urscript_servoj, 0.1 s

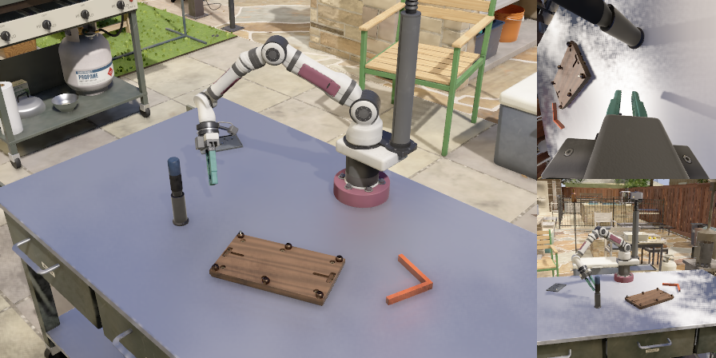R joints 57 53 81 16 79 -81, 348 -283 79, 36 50 -79, -24 -77 -59, 18. Camera 1370 1070 1114, -58 -63 -52, -72 69 -3
servoj([1.0001, 0.9323, 1.4131, 0.2816, 1.3742, -1.4079])
rq_move(198)

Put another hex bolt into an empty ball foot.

servoj([1.0893, 0.9656, 1.3455, 0.2507, 1.4123, -1.1489])
